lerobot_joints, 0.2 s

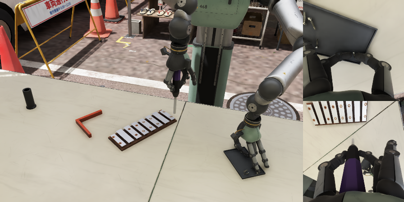R joints 112 15 -116 86 -71 23 13, 575 -81 250, -1 0 -100, -84 55 1, 22, tips 0 -22 144, 23 87 142, 0 18 145, -23 78 145. L joints 62 29 -77 65 -74 -20 164, 600 208 4, 4 -4 -100, -71 -70 0, 6, tips 0 12 129, 23 -100 131, 0 -11 130, -23 -103 129. Torso joints 763. Base. Camera 1503 81 808, -80 -23 -56, -28 96 1
{"right_j1.pos": 111.5, "right_j2.pos": 15.0, "right_j3.pos": -116.4, "right_j4.pos": 86.1, "right_j5.pos": -71.1, "right_j6.pos": 22.6, "right_j7.pos": 13.0, "right_grip.pos": 17, "right_thumb_x.pos": 0.0, "right_thumb_y.pos": -21.8, "right_thumb_z.pos": 144.1, "right_index_x.pos": 23.0, "right_index_y.pos": 86.7, "right_index_z.pos": 141.5, "right_middle_x.pos": 0.0, "right_middle_y.pos": 17.6, "right_middle_z.pos": 144.7, "right_ring_x.pos": -23.0, "right_ring_y.pos": 77.6, "right_ring_z.pos": 145.2, "left_j1.pos": 62.4, "left_j2.pos": 29.0, "left_j3.pos": -77.0, "left_j4.pos": 64.7, "left_j5.pos": -74.4, "left_j6.pos": -20.2, "left_j7.pos": 164.2, "left_grip.pos": 5, "left_thumb_x.pos": 0.0, "left_thumb_y.pos": 12.5, "left_thumb_z.pos": 128.6, "left_index_x.pos": 23.0, "left_index_y.pos": -100.4, "left_index_z.pos": 131.2, "left_middle_x.pos": 0.0, "left_middle_y.pos": -11.0, "left_middle_z.pos": 130.4, "left_ring_x.pos": -23.0, "left_ring_y.pos": -102.6, "left_ring_z.pos": 129.2, "t1.pos": 763.4, "forward.pos": 0.0, "left.pos": 0.0, "turn_left.pos": 0.0}

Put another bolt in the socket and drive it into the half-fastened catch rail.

{"right_j1.pos": 111.6, "right_j2.pos": 15.0, "right_j3.pos": -116.4, "right_j4.pos": 86.1, "right_j5.pos": -71.1, "right_j6.pos": 22.6, "right_j7.pos": 13.0, "right_grip.pos": 5, "right_thumb_x.pos": 0.0, "right_thumb_y.pos": 1.4, "right_thumb_z.pos": 135.0, "right_index_x.pos": 23.0, "right_index_y.pos": 88.7, "right_index_z.pos": 139.9, "right_middle_x.pos": 0.0, "right_middle_y.pos": -16.4, "right_middle_z.pos": 125.8, "right_ring_x.pos": -23.0, "right_ring_y.pos": 77.6, "right_ring_z.pos": 145.3, "left_j1.pos": 62.3, "left_j2.pos": 29.1, "left_j3.pos": -77.0, "left_j4.pos": 64.3, "left_j5.pos": -74.2, "left_j6.pos": -20.0, "left_j7.pos": 163.7, "left_grip.pos": 0, "left_thumb_x.pos": 0.0, "left_thumb_y.pos": 9.5, "left_thumb_z.pos": 127.6, "left_index_x.pos": 23.0, "left_index_y.pos": -100.3, "left_index_z.pos": 130.2, "left_middle_x.pos": 0.0, "left_middle_y.pos": -6.0, "left_middle_z.pos": 128.4, "left_ring_x.pos": -23.0, "left_ring_y.pos": -99.6, "left_ring_z.pos": 132.1, "t1.pos": 763.5, "forward.pos": -0.1, "left.pos": -0.1, "turn_left.pos": 0.0}
